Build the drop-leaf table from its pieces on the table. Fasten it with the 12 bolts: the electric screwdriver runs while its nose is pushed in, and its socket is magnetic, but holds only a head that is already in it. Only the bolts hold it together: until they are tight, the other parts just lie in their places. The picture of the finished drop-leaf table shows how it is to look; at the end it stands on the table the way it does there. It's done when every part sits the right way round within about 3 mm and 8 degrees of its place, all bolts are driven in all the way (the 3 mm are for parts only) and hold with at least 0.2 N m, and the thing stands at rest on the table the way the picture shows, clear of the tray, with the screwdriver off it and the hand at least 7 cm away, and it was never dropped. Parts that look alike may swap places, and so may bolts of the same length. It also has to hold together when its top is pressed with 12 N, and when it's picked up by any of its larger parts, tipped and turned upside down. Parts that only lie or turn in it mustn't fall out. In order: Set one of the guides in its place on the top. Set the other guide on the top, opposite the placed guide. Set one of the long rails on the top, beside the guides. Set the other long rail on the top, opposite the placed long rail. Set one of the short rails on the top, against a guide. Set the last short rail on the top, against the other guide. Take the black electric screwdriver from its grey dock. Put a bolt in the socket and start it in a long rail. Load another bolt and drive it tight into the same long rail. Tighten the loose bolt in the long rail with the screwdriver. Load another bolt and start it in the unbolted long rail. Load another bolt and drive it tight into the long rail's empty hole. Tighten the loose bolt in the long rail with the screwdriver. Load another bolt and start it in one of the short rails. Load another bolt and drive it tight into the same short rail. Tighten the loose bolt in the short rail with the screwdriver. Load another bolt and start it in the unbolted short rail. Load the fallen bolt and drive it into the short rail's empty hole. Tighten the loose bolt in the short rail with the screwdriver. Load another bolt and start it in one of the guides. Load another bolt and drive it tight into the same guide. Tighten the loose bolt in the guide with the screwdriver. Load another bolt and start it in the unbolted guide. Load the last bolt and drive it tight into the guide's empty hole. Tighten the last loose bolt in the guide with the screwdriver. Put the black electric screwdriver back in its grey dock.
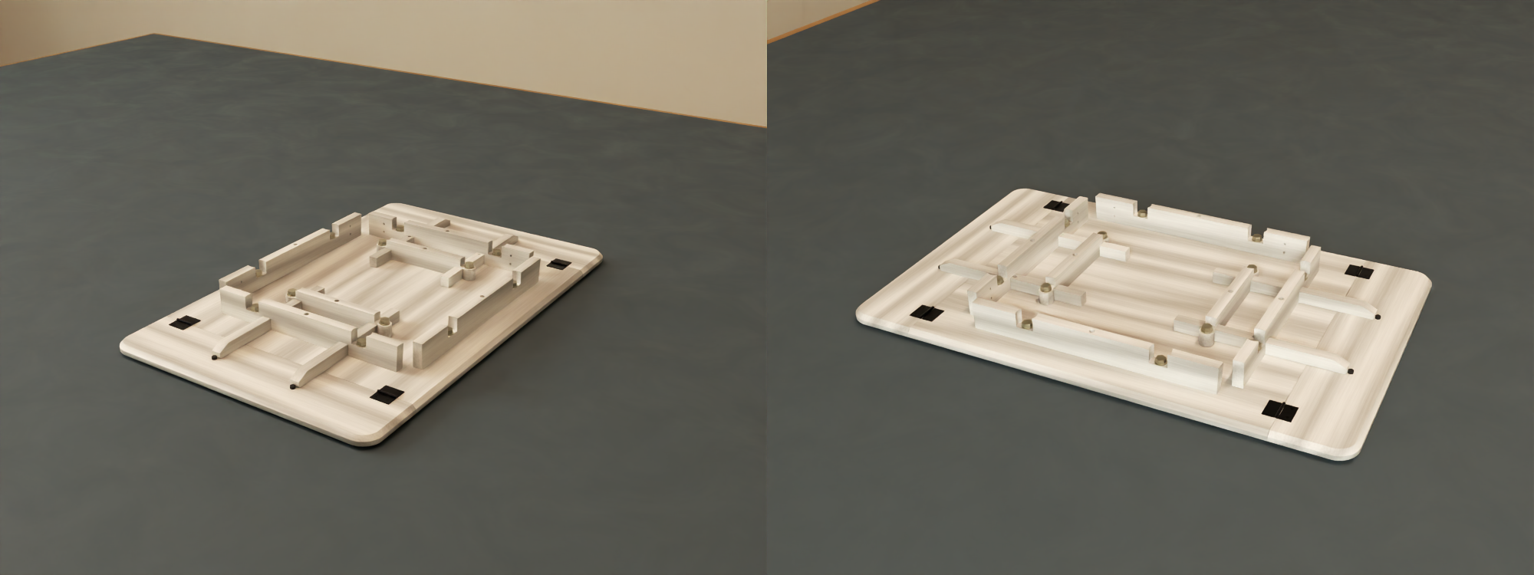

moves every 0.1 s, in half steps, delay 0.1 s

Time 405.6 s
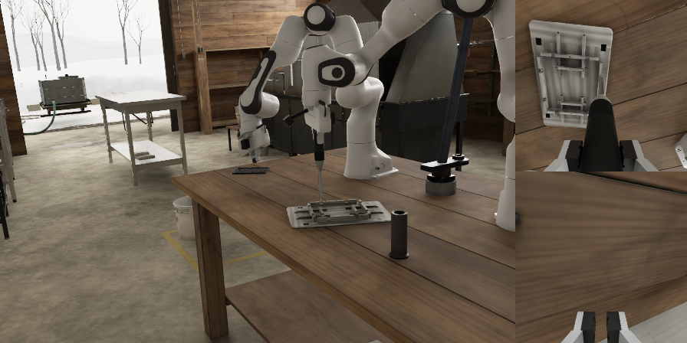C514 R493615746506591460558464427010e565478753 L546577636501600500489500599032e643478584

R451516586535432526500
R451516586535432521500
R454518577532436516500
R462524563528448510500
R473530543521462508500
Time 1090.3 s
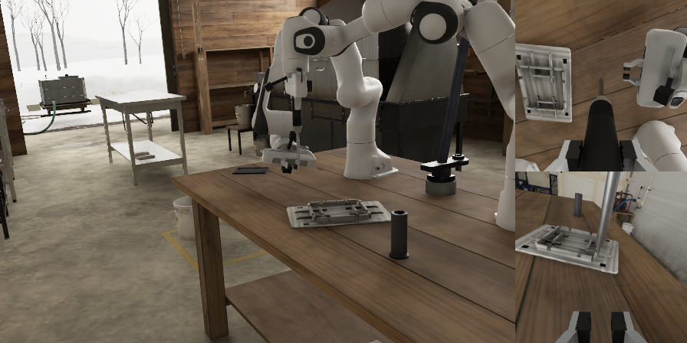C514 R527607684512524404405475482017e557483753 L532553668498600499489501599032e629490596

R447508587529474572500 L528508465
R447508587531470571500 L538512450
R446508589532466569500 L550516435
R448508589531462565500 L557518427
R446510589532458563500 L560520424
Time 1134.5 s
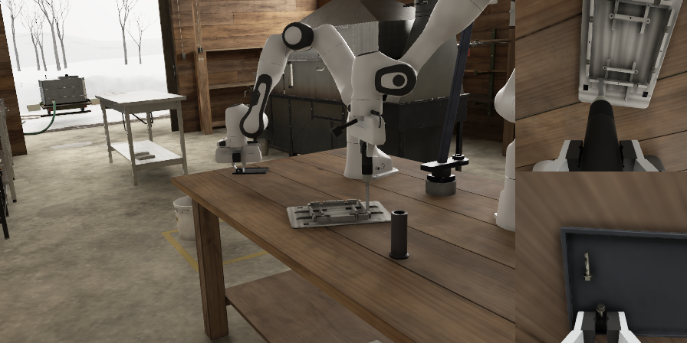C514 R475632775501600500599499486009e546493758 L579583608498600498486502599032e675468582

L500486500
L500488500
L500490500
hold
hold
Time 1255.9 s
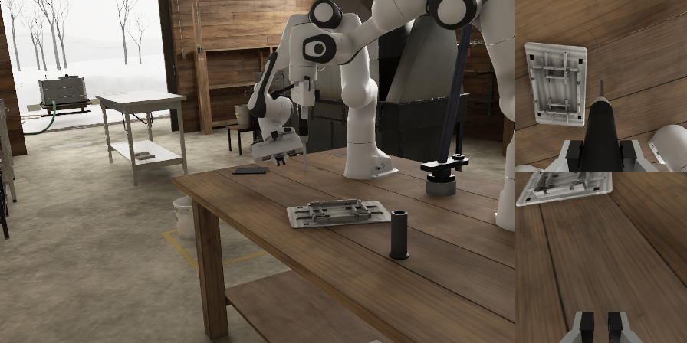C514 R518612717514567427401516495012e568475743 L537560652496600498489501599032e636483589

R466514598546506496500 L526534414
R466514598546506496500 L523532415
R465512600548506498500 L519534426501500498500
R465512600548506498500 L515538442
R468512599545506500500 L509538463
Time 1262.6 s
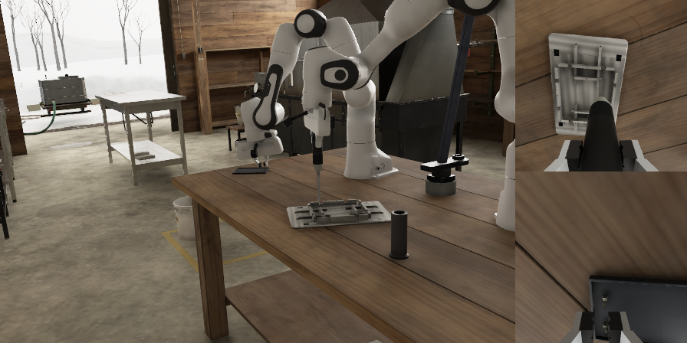C514 R501626770514599497403514522012e557482749 L544578626496600499489500599032e645477581

hold
hold
hold
hold
hold
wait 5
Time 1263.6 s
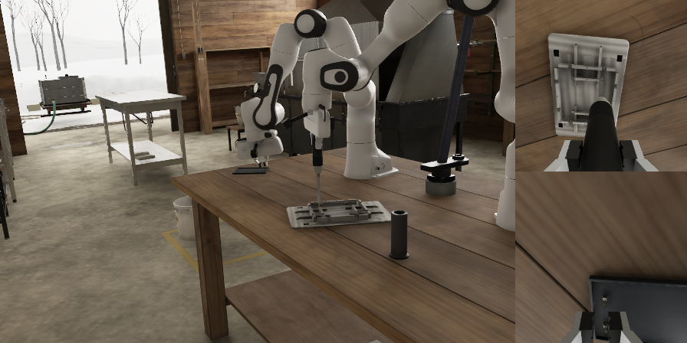C514 R501626770514599497403514522012e557482749 L544579626496600499489500599032e644477581

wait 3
L500500500
L500506500
L500508500
L500506500
L500502500
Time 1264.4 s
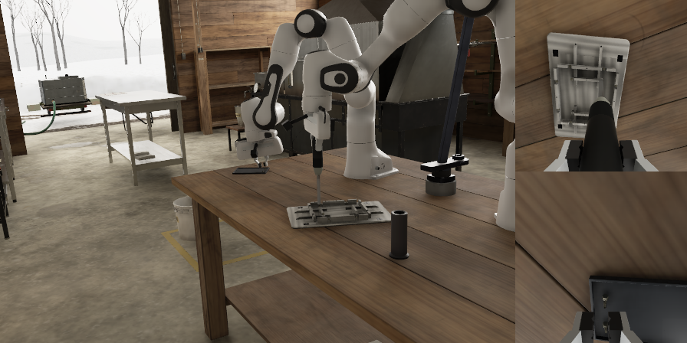C514 R501626770514599497403514522012e557482749 L544580626496600499489500599032e643477581

L502504501
L502506501
L502504501
L500502500
L500502500
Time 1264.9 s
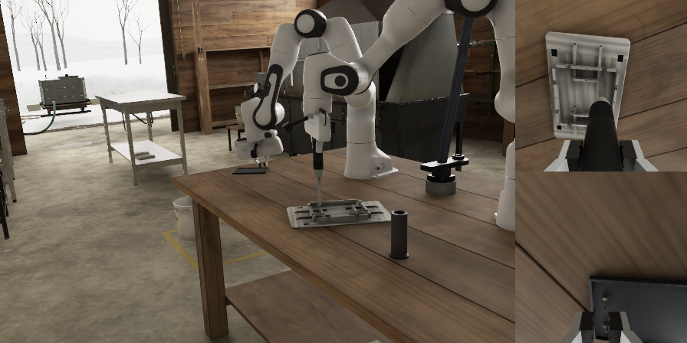C514 R501626770514599497403514522012e557482749 L544582626496600499489500599032e643478581

hold
hold
hold
hold
hold
hold
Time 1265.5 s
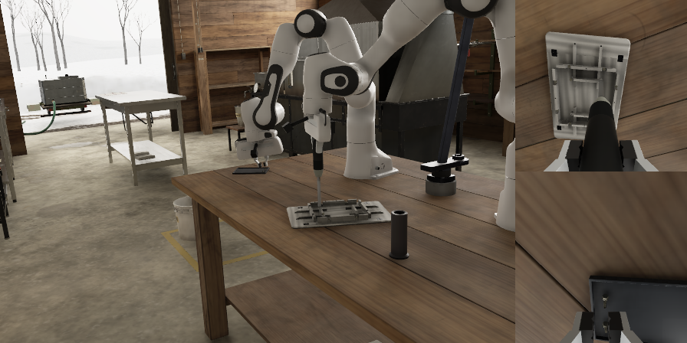C514 R501626770514599497403514522012e557482749 L544582626496600499489500599032e643478581

hold
hold
hold
hold
hold
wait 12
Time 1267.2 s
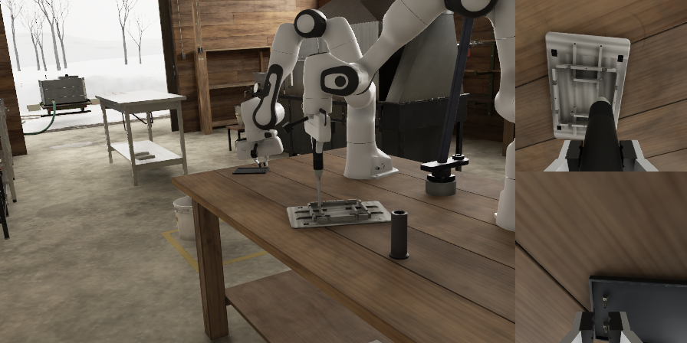C514 R501626770514599497403514522012e557482749 L544582626496600499489500599032e643478581

hold
hold
hold
hold
hold
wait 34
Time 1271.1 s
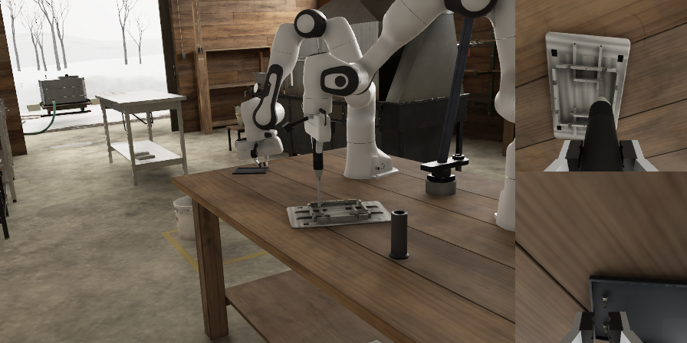C514 R501626770514599497403514522012e557482749 L544582626496600499489500599032e643478581

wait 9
R499504502 L500502500
R499510502500502500500 L500504500
R499516502500504500500 L500508500
R499516502 L500510500
R502514501500502500500
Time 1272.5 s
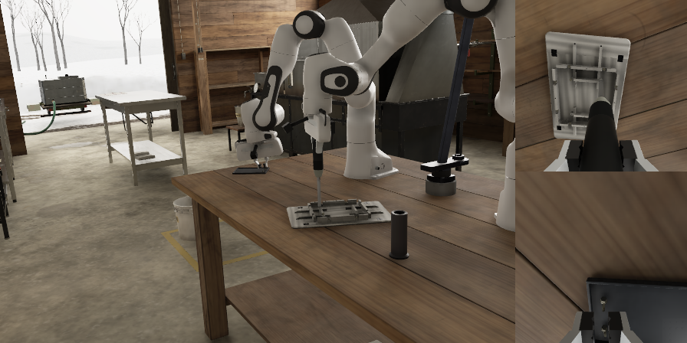C514 R501628770514599496404514523012e555483750 L544582626496600499489500599032e643478581

R500512500
R500508500
R500506500
R500504500
R500504500 L501508498
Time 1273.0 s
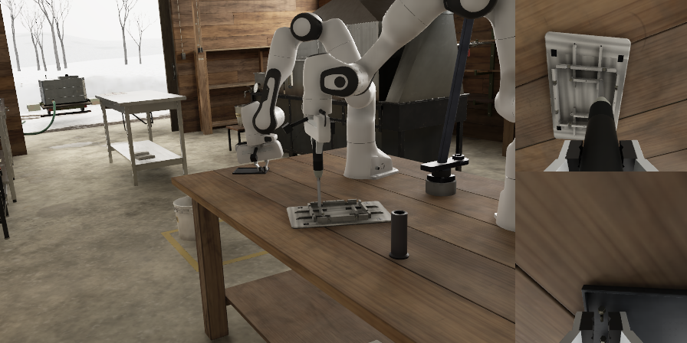C514 R501630770514599496404514524012e553485751 L544583626496600499489500599032e642478581

R500502500
R500502500
hold
L500506500
L500502500
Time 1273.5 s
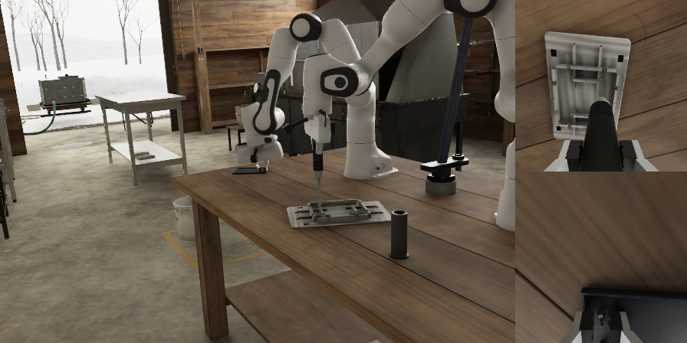C514 R501631770514599496404514524012e553485751 L544583626496600499489500599032e642478581

L502498501
L502498501
L500500500
hold
hold
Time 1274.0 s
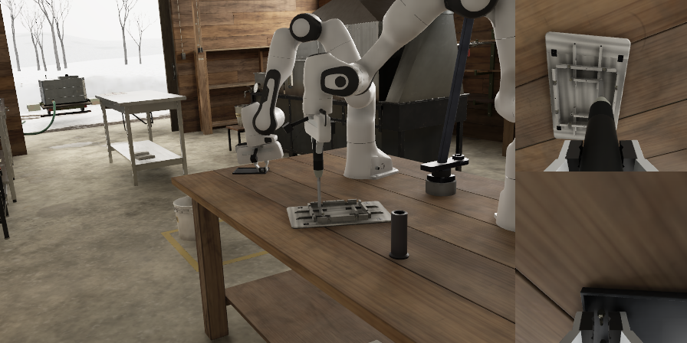C514 R501631770514599496404514524012e553485751 L544582626496600499490500599032e643478581

hold
hold
hold
hold
hold
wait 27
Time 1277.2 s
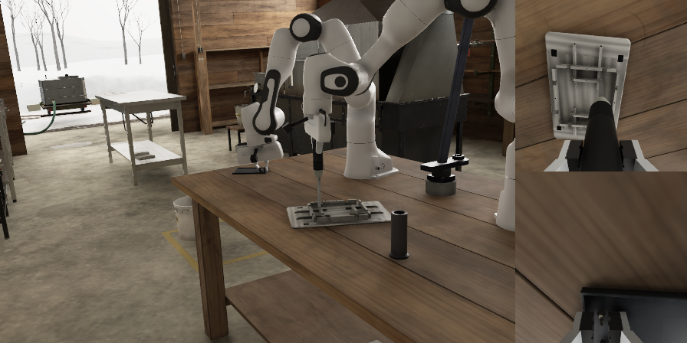C514 R501631770514599496404514524012e553485751 L544582626496600499489500599032e643478581

hold
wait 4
R500502500
hold
hold
hold
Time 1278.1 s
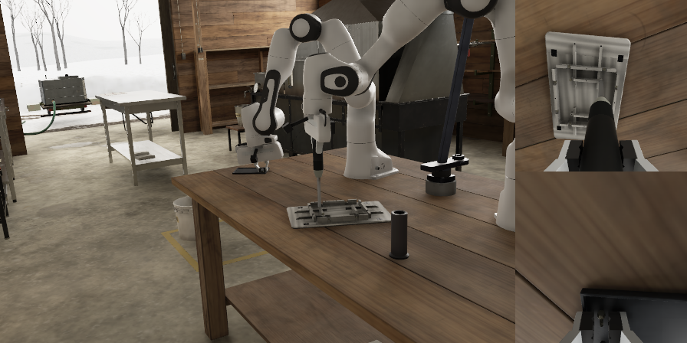C514 R501632770514599496404514524012e552485751 L544582626496600499489500599032e643478581

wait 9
R500500500500502500497
R500500500500502500507
hold
R500500500500500500497
hold
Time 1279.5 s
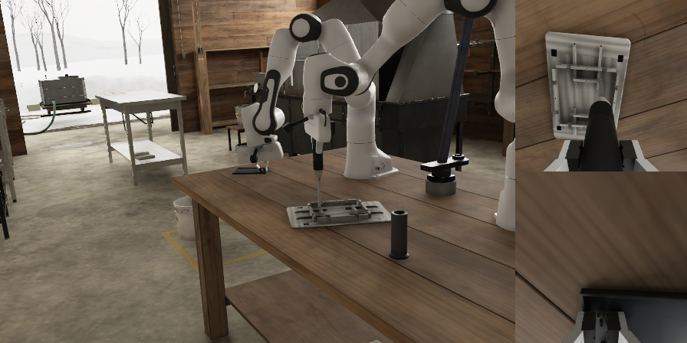C514 R501632770514599496404514525009e552485751 L544582626496600499489500599032e643478581

hold
hold
hold
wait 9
R497498501
R496498500499498502500
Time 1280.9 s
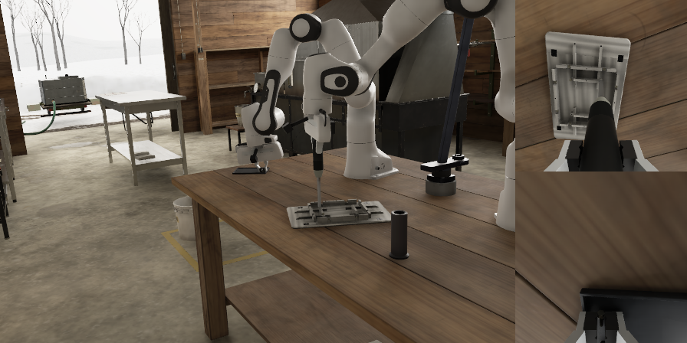C514 R501632770514599496404514525006e552485751 L544582626496600499489500599032e643478581

R493498502
R490500503500498500500
R490500505
R492500504
R496500500
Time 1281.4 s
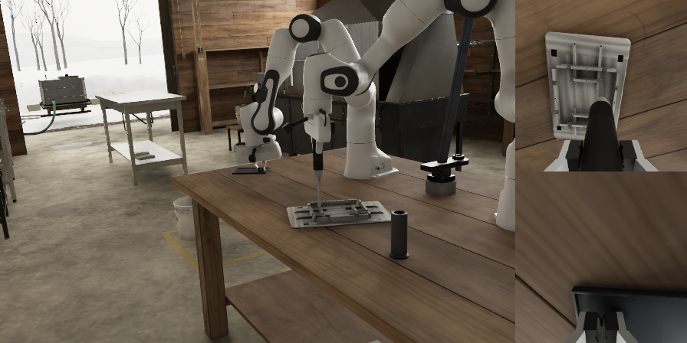C514 R499631771513599496404514523006e552486751 L544582626496600499489500599032e643478581

R498500499500500500506
hold
hold
hold
hold
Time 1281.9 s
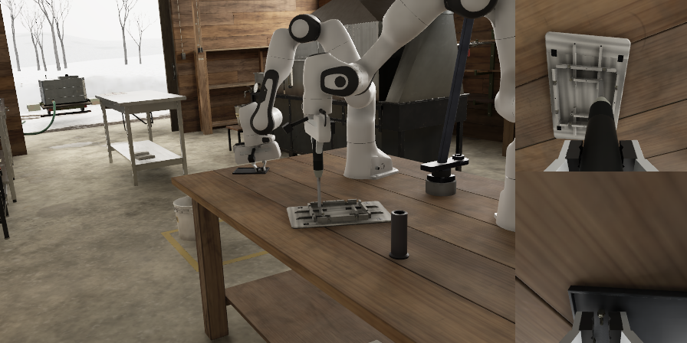C514 R498631771513599496404514523012e552486751 L544582626496600499489500599032e643478581

R500498500
R500494500500500500497
R500490504502500505500
R501488509505500515500
R503490510506502519500
R503494510505502517500
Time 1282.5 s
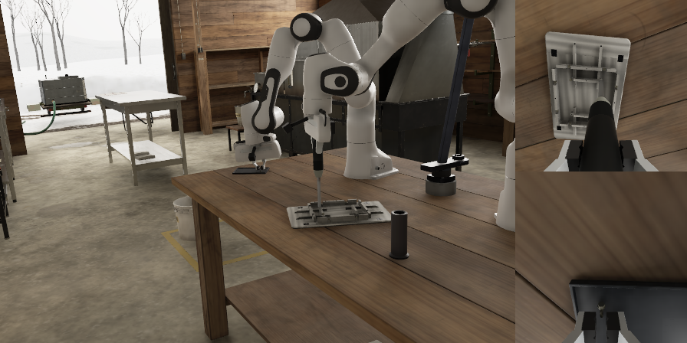C514 R498629772508600498403509524009e554484751 L544582626496600499489500599032e643478581

R502496507504500512500
R500498504
hold
hold
hold
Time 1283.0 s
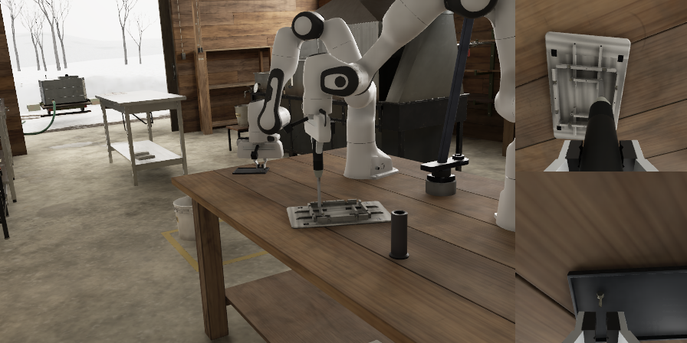C514 R499628773499600501403499524009e555483751 L544582626496600499489500599032e643478581

R500500500
hold
hold
hold
hold
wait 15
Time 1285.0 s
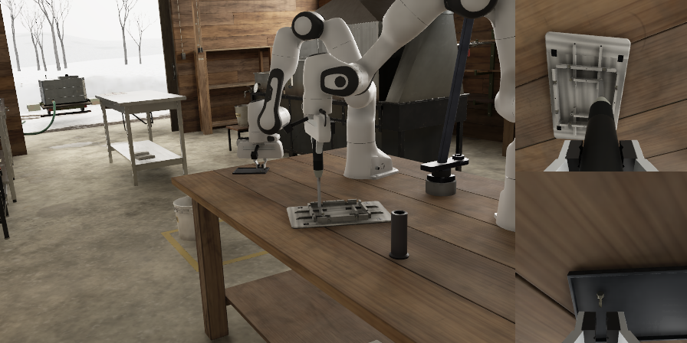C514 R499628773499600501403499524009e555483751 L544582626496600499489500599032e643478581

hold
hold
hold
hold
hold
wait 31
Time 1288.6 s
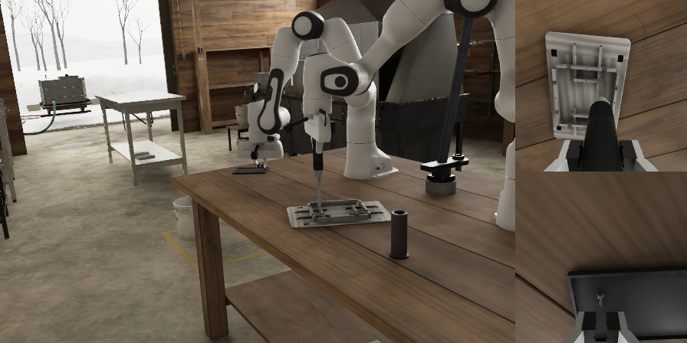C514 R499628773499600501403499524009e555483751 L544582626496600499489500599032e643478581

hold
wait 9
R500504500 L500502500
R502508501498500499500 L500504500
R502512501 L500506500
R499510502 L500508500
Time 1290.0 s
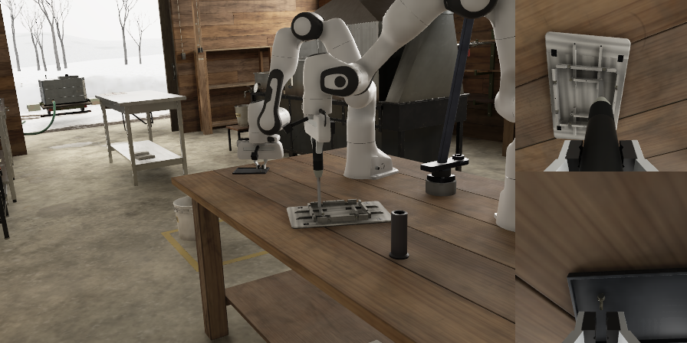C514 R499629774500600500403500524009e554484752 L544582626496600499489500599032e643478581

R500510500501498498500 L500510500
R500506500
R498504499500500500500
R498504499
R500504500
